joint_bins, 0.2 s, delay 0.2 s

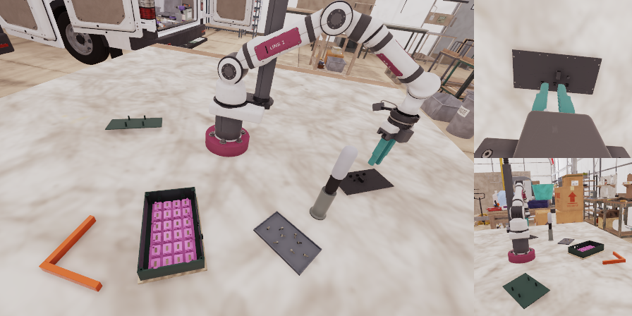R joints -84 51 70 -19 70 35, 52 505 858, 0 0 -100, 50 -86 0, 15. Camera 697 155 1258, -78 -12 -62, -23 97 10

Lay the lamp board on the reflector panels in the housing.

128 129 131 130 123 129 47
